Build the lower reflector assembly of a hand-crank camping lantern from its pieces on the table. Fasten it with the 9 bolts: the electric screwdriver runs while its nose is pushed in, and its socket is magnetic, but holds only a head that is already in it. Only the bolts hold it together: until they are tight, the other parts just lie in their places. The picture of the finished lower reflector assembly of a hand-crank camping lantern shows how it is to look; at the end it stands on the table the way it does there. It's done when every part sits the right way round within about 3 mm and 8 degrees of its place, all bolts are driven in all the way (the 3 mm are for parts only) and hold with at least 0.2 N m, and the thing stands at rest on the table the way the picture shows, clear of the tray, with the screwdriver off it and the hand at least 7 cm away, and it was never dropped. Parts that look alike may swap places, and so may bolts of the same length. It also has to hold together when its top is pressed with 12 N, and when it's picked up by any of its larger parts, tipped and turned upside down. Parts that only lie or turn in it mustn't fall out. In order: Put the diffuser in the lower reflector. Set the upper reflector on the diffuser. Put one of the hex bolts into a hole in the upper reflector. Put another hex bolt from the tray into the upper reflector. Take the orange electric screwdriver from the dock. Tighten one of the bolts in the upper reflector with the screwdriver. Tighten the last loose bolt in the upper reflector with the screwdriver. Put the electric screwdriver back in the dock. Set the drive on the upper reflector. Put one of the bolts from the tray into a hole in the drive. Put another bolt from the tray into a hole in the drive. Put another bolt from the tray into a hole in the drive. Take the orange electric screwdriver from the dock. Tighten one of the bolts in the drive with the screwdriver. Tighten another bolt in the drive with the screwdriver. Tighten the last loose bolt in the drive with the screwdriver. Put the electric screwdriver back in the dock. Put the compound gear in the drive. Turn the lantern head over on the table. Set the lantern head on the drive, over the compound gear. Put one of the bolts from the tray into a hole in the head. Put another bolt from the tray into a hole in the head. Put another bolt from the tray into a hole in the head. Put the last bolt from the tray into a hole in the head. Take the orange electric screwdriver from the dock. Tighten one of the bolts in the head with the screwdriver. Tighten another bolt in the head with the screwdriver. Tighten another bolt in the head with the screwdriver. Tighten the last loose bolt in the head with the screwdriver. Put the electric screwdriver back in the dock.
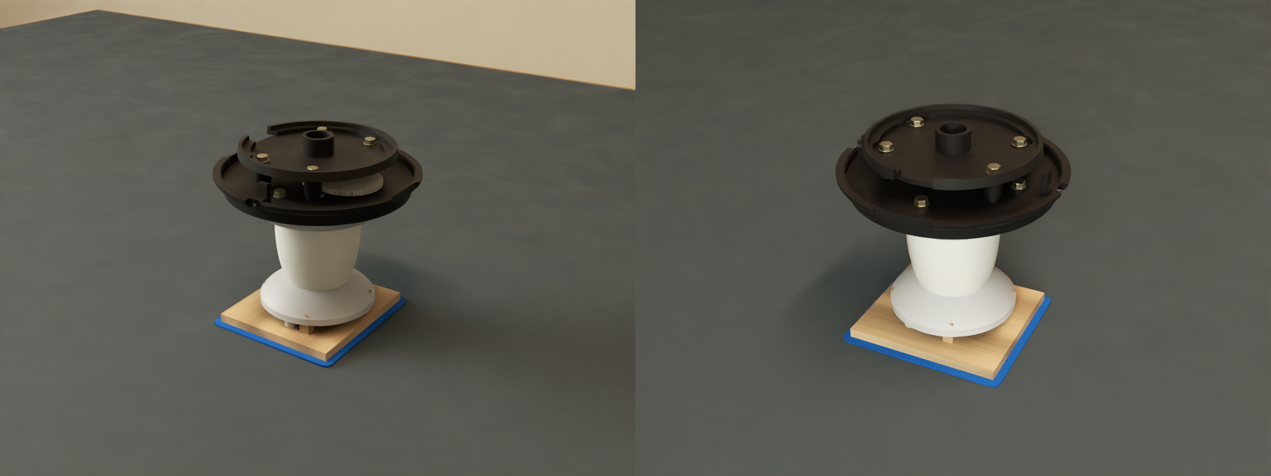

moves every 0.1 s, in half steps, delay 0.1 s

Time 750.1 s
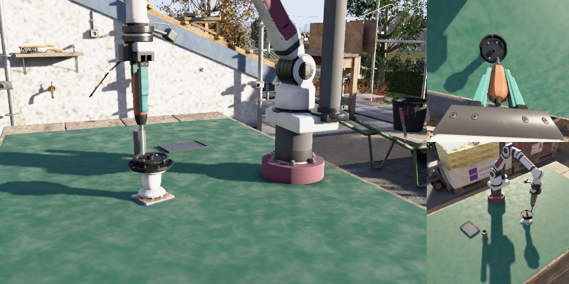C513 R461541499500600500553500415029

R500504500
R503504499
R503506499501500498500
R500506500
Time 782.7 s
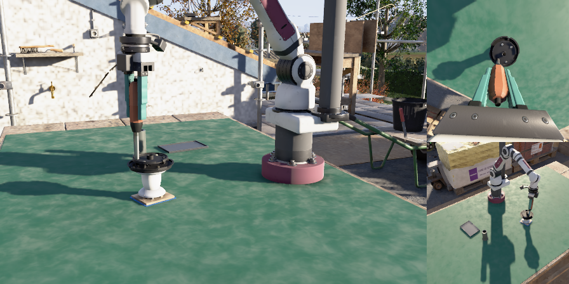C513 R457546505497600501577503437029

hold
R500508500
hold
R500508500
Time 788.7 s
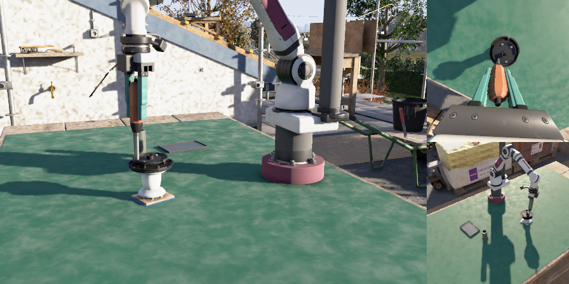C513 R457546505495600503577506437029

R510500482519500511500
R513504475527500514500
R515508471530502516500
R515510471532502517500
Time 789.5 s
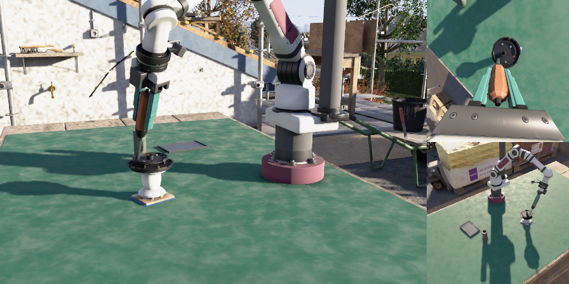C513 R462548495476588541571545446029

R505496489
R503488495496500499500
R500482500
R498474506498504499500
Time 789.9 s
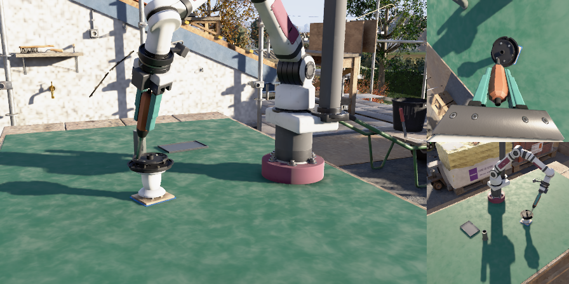C513 R463546493476588540571544446029

R495462521497510498500
R493452542494514498500
R489450565492520497500
R485456582491524496500
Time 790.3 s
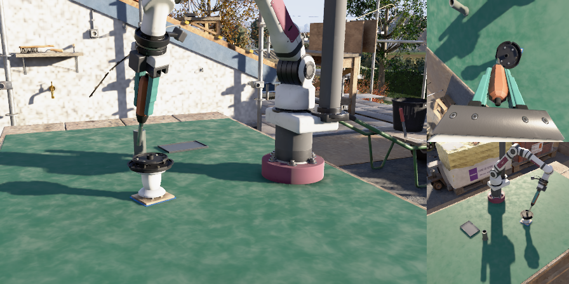C513 R461537502481590538566540437029

R481466594489526495500
R478474599491526496500
R478482602491526496500
R480486603491526496500
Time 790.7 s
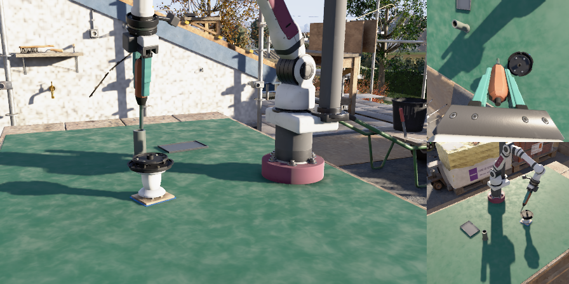C513 R457532522491594532554532422029

R479490605491526496500
R479492605489526498500
R479494605491526499500
R479498605491526499500
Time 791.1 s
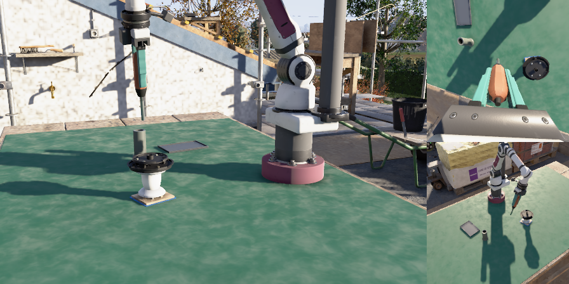C513 R453530544499597524539523411029

R479500605490524500500
R478502606490524500500
R476506605490526500500
R475510604491526503500
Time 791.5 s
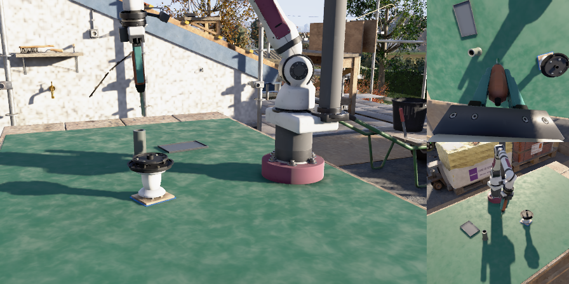C513 R448531565503599515522514403029

R475512604489526505500
R476518602489526505500
R476528598489526505500
R476536591491526506500
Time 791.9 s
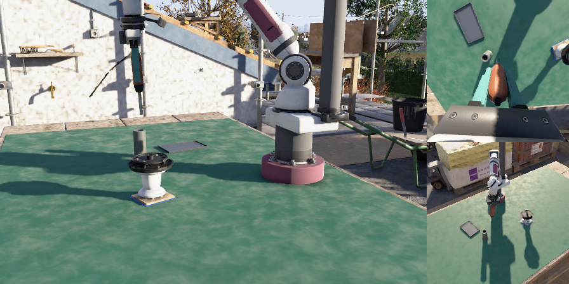C513 R443535586503600506503505400029

R481540574494522505500
R487540554495518504500
R493530532498512503500
R497520515498506503500
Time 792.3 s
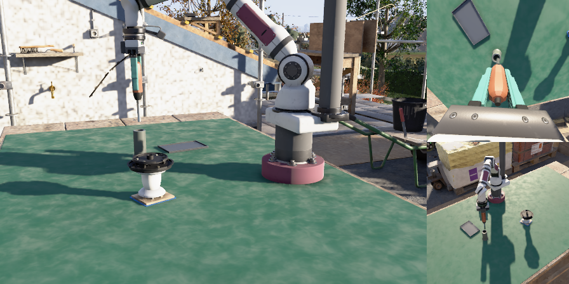C513 R441543598500600501489501401029

R498508506499502502500
R499502502
hold
hold
hold
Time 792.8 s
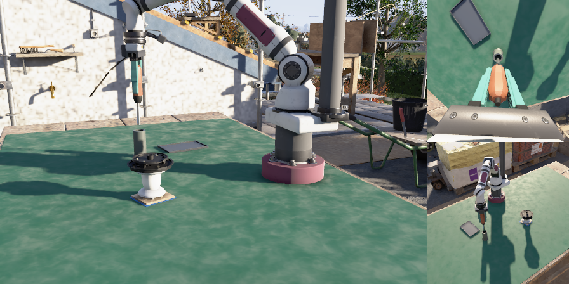C513 R440544599500600500489500401029

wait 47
R500500500
R500508500
R501520498
R501536498
R501548498
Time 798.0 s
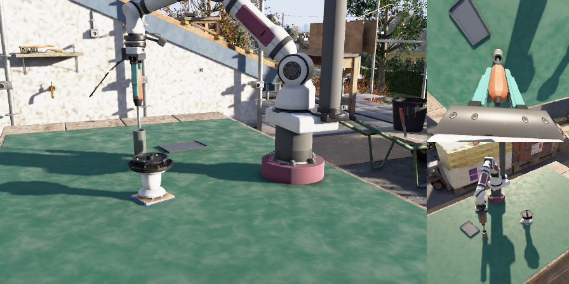C513 R440549599500600500489500401029

R500558500
R500562500
R500560500
R500554500
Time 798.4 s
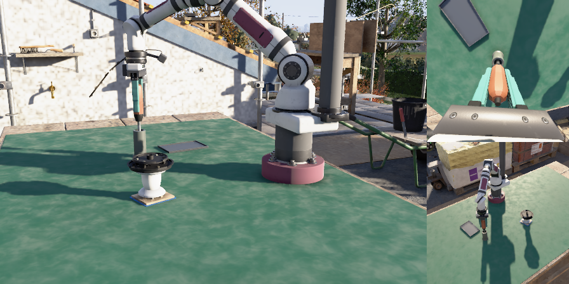C513 R440562599500600500488500401029

R500538500
R500522500
R498510499
R500504500
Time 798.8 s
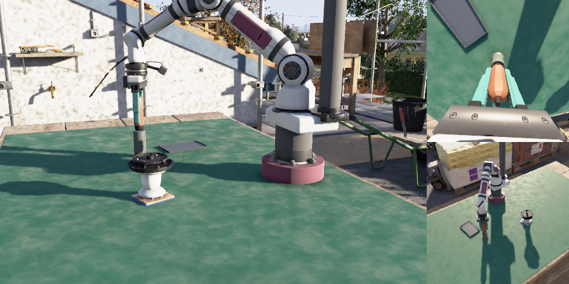C513 R440568599500600500488500401029

R500500500
hold
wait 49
R500500500500500500515
hold
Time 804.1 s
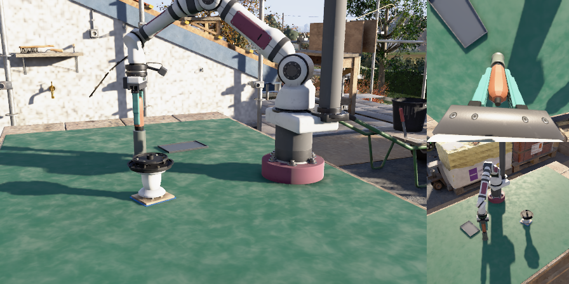C513 R440568599500600500489500401029

hold
hold
R500498500
R500486500
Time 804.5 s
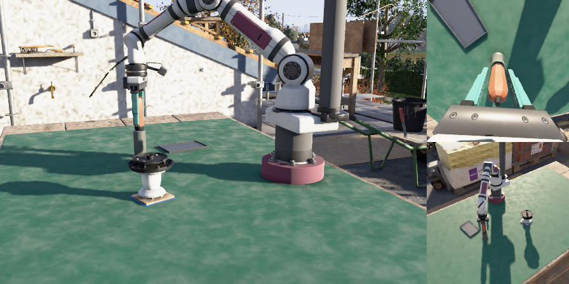C513 R440568599500600500489500401044

R500468500
R500444500
R500426500
R500418500
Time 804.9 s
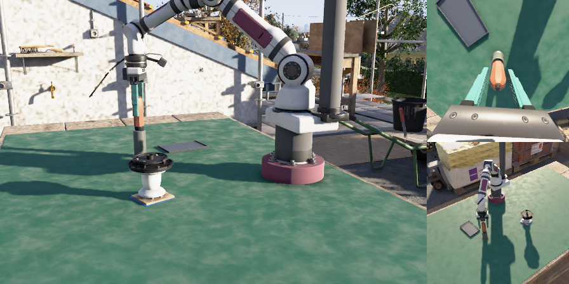C513 R440557599499600500489500401044

R502422501
R502440501
R502464501
R500482500
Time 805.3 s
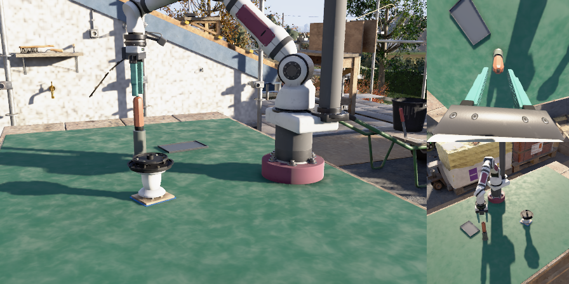C513 R440544599499600500489500401044

hold
hold
hold
hold
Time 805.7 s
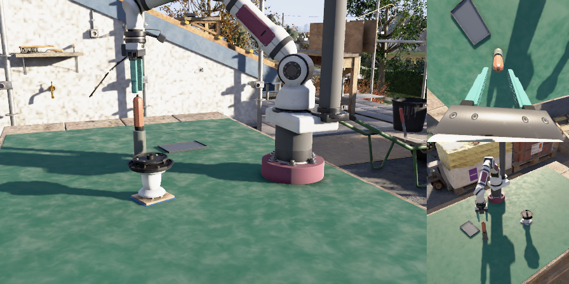C513 R440544599500600500489500401044

hold
hold
hold
hold
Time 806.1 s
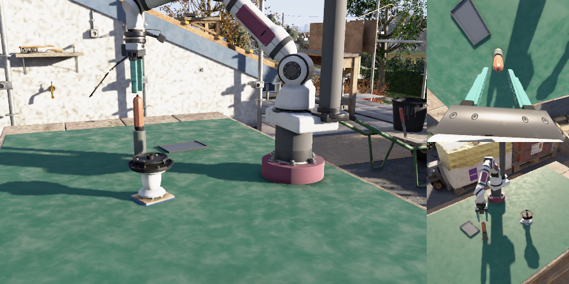C513 R440544599500600500489500401044

hold
hold
hold
hold
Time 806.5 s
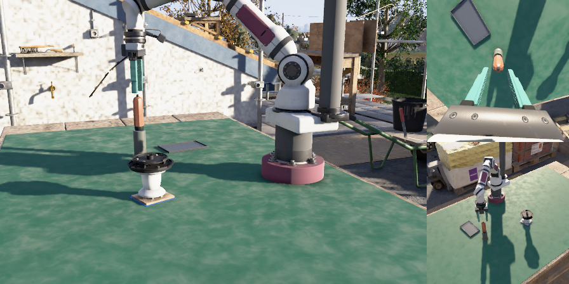C513 R440544599500600500489500401044

done
